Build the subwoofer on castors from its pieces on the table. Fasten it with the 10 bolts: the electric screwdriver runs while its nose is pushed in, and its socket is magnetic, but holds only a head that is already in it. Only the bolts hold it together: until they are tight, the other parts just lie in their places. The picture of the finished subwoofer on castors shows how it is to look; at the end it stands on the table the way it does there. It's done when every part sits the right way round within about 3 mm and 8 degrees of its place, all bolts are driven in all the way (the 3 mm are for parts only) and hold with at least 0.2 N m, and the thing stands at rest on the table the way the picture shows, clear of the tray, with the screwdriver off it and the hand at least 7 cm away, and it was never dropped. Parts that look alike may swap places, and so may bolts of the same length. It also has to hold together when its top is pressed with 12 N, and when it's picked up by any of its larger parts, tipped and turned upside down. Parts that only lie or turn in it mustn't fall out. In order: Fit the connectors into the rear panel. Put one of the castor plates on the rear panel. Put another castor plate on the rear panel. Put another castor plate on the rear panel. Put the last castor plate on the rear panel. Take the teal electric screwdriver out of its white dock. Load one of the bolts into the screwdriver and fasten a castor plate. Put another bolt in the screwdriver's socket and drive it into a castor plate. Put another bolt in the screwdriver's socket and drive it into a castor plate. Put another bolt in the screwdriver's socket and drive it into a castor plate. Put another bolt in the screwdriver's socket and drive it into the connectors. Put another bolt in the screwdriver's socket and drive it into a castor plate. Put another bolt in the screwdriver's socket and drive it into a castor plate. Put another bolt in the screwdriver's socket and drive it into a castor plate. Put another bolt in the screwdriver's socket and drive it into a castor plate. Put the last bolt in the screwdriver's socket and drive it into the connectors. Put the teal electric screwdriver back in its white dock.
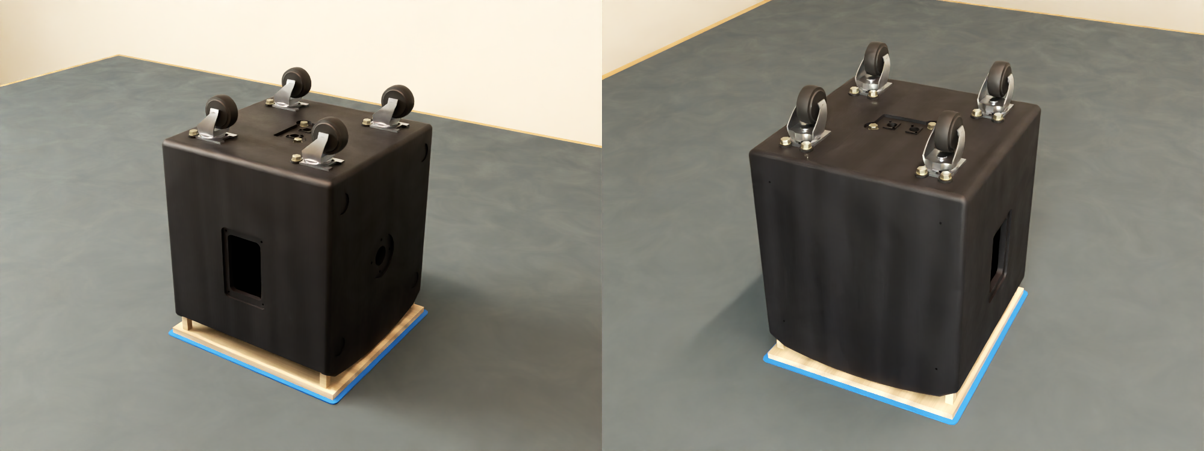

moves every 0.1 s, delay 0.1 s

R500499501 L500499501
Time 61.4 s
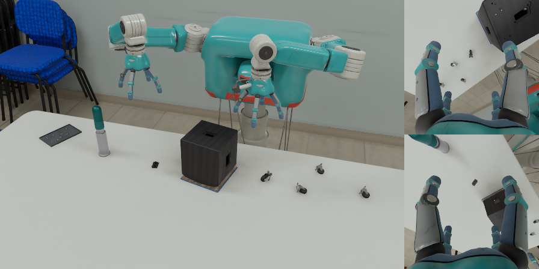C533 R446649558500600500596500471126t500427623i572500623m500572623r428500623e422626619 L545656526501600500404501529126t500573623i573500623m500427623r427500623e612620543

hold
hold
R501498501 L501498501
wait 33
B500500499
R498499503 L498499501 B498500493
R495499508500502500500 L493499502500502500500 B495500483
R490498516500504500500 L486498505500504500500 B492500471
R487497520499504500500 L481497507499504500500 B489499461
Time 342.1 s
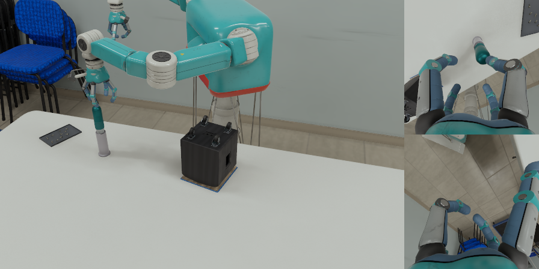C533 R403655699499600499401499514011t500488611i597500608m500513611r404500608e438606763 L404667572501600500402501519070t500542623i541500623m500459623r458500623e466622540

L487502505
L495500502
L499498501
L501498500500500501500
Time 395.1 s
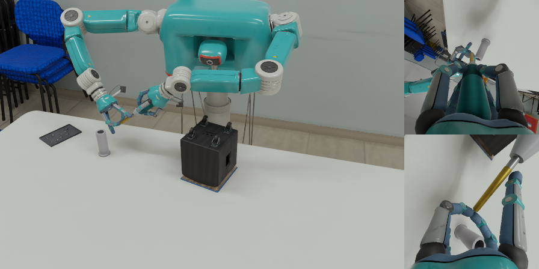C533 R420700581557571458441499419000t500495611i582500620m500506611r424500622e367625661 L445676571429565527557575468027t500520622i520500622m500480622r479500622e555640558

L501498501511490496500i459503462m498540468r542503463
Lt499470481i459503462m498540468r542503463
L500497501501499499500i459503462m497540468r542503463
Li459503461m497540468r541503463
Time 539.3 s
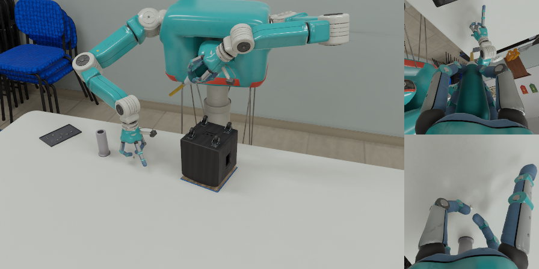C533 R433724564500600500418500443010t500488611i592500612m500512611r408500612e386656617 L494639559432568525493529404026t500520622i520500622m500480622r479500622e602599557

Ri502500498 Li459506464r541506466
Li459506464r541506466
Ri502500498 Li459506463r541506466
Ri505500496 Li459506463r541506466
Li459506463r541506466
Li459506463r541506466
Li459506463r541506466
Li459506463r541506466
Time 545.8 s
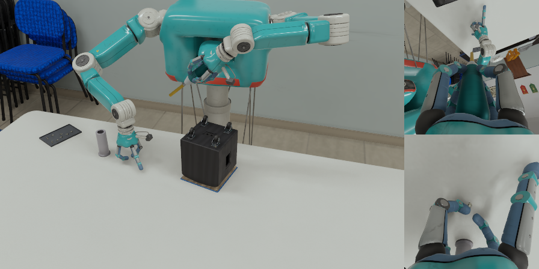C533 R429728564500600500418500443010t500488611i596500609m500512611r408500612e385657619 L494639559432568525493529404026t500520622i520500622m500480622r479500622e602599557

R504494498 Li459506463r541506466
R505491500 Li459506463r541506466
R506489502 Li459506463r541506466
R507490502 Li459506463r541506466
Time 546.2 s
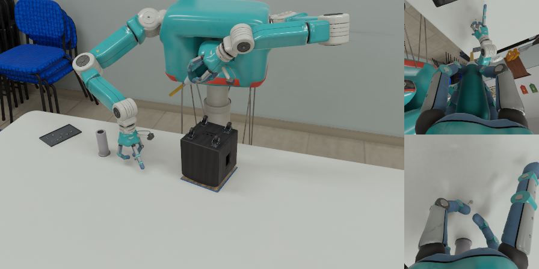C533 R431726563500600500418500443010t500488611i596500609m500512611r408500612e386656618 L494639559432568525493529404026t500520622i520500622m500480622r479500622e602599557

R507493502 Li459506463r541506466
R505496502 Li459506463r541506466
Li459506463r541506466
Li459506463r541506466
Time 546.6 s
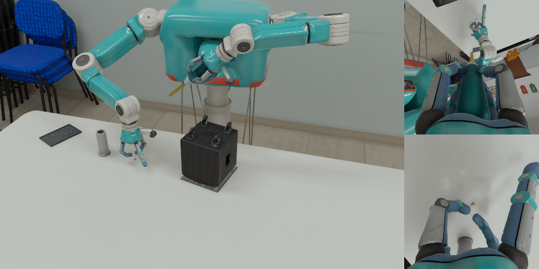C533 R433724564500600500418500443010t500488611i596500609m500512611r408500612e386656617 L494639559432568525493529404026t500520622i520500622m500480622r479500622e602599557

Li459506463r541506466
Li459506463r541506466
Li459506463r541506466
Li459506463r541506466
Li459506463r541506466
Li459506463r541506466
Li459506463r541506466
Li459506463r541506466
Li459506463r541506466
Li459506463r541506466
Li459506463r541506466
Li459506463r541506466
Li459506463r541506466
Li459506463r541506466
Li459506463r541506466
Li459506463r541506466
Li459506463r541506466
Li459506463r541506466
Li459506463r541506466
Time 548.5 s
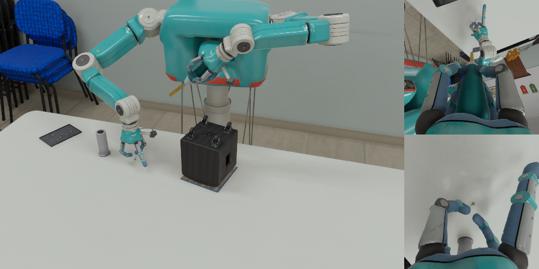C533 R433724564500600500418500443010t500488611i596500609m500512611r408500612e386656617 L494639559432568525493529404026t500520622i520500622m500480622r479500622e602599557

Li459506463r541506466
Li459506463r541506466
Li459506463r541506466
Li459506463r541506466
Li459506463r541506466
Li459506463r541506466
Li459506463r541506466
Li459506463r541506466
Li459506463r541506466
Li459506463r541506466
Li459506463r541506466
Li459506463r541506466
Li459506463r541506466
Li459506463r541506466
Li459506463r541506466
Li459506463r541506466
Li459506463r541506466
Li459506463r541506466
Li459506463r541506466
Li459506463r541506466
Li459506463r541506466
Li459506463r541506466
Li459506463r541506466
Li459506463r541506466
Li459506463r541506466
Li459506463r541506466
Li459506463r541506466
Li459506463r541506466
Li459506463r541506466
Li459506463r541506466
Li459506463r541506466
Li459506463r541506466
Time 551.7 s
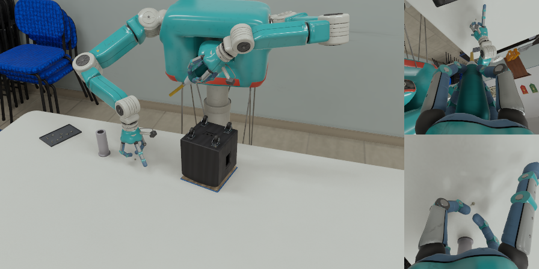C533 R433724564500600500418500443010t500488611i596500609m500512611r408500612e386656617 L494639559432568525493529404026t500520622i520500622m500480622r479500622e602599557

Li459506463r541506466
Li459506463r541506466
Li459506463r541506466
Li459506463r541506466
Li459506463r541506466
Li459506463m500538471r541506466
Li459506463r541506466
R500499501 Li459506463r541506466
R500501501500498500500 Li459506463r541506466
R501503501500495500500 Li459506463r541506466
R501504501500495500500 Li459506463r541506466
R500504500500495500500 Li459506463r541506466
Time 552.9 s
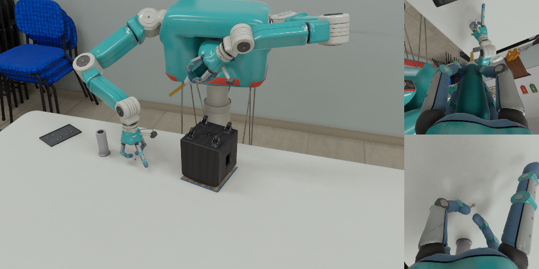C533 R433727564500600500422500438010t500488611i596500609m500512611r408500612e386657617 L494639559432568525493529404026t500520622i520500622m500480622r479500622e602599557

R500504500500495500500 Li459506463r541506466
R501504500 Li459506463r541506466
R501504501 Li459506463r541506466
R500504502 Li459506463r541506466
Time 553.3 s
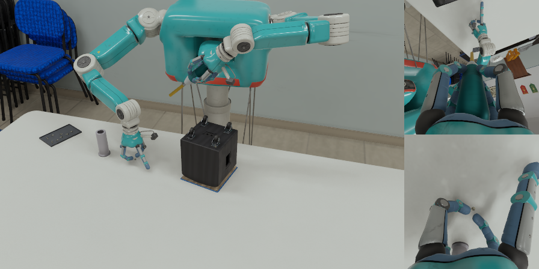C533 R433729563500600500424500435010t500488611i596500609m500512611r408500612e387658617 L494639559432568525493529404026t500520622i520500622m500480622r479500622e602599557

R500504501 Li459506463r541506466
R500504501 Li459506463r541506466
R500503501r498500498 Li459506463r541506466
R500498501r499500500 Li459506463r541506466
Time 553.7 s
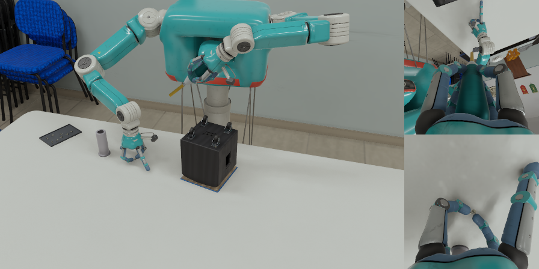C533 R433730564500600500424500435010t500488610i596500609m500512610r407500611e387658617 L494639559432568525493529404026t500520622i520500622m500480622r479500622e602599557

Rm500501501r499500499 Li459506463r541506466
Li459506463r541506466
Rr496500496 Li459506463r541506466
Rr497500497 Li459506463r541506466
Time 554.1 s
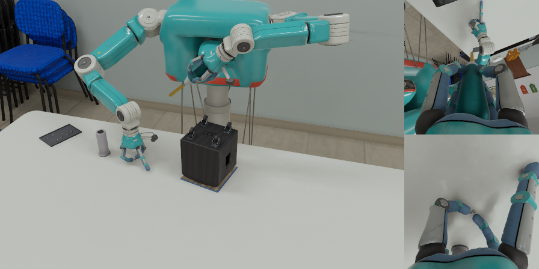C533 R433730564500600500424500435010t500488611i596500609m500512611r406500610e387658617 L494639559432568525493529404026t500520622i520500622m500480622r479500622e602599557

Li459506463r541506466
Li459506463r541506466
Rt500499501 Li459506463r541506466
Li459506463r541506466
Rm500501501 Li459506463r541506466
R501499501 Li459506463r541506466
Li459506463r541506466
Li459506463r541506466
Rt500504501m500496501 Li459506463r541506466
Li459506463r541506466
R500500500t500505500m500495500 Li459506463r541506466
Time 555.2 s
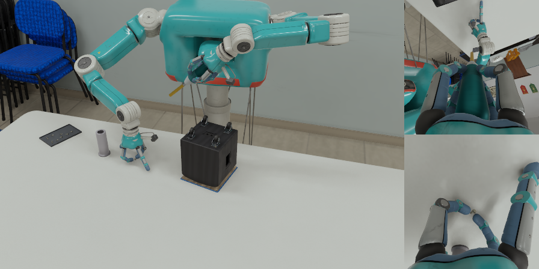C533 R433730564500600500424500435006t500491612i596500609m500510612r404500608e387658617 L494639559432568525493529404026t500520622i520500622m500480622r479500622e602599557

R500500500t500505500m500494500 Li459506463r541506466
Rt500505500m500495500 Li459506463r541506466
Rt500502500m500497500 Li459506463r541506466
R500499502t500501498i499500500m500497497r501500501 Li459506463r541506466
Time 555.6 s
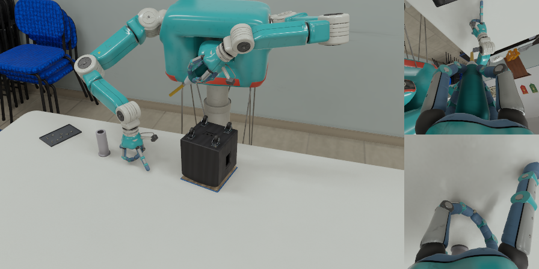C533 R433730563500600500424500435000t500495612i596500609m500507612r404500608e387658617 L494639559432568525493529404026t500520622i520500622m500480622r479500622e602599557

Rt500502497i498500502m500495495r503500502 Li459506463r541506466
Ri496500503r504500503 Li459506463r541506466
Rt500504498i496500503m500493496r504500504 Li459506463r541506466
Rt500505497i495500504m500493495r504500503 Li459506463r541506466
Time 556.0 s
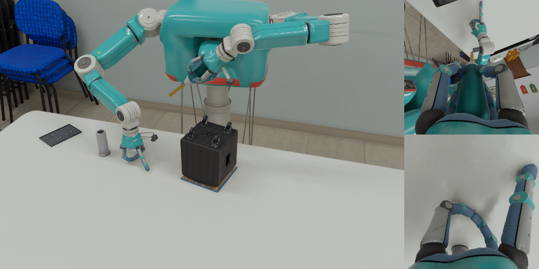C533 R433730564500600500424500435000t500495611i593500612m500506611r407500611e387658617 L494639559432568525493529404026t500520622i520500622m500480622r479500622e602599557

Ri495500504m500492495r505500504 Li459506463r541506466
Ri495500504r505500504 Li459506463r541506466
Ri494500504r505500504 Li459506463r541506466
Ri494500504 Li459506463r541506466
